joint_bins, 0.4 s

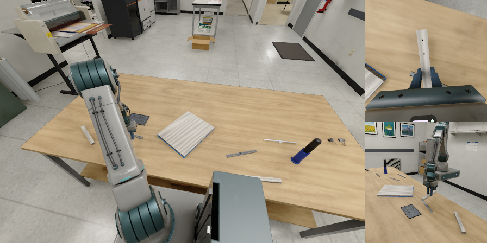R joints 54 43 -1 106 2 30 16, 345 -406 65, 0 1 -100, 95 30 0, 21. Torso joints 531. Base. Head -80 47. Camera -62 71 783, 12 -67 -73, -98 -17 0

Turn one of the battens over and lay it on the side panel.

171 129 137 121 116 134 72 0 128 128 128 128 128 128
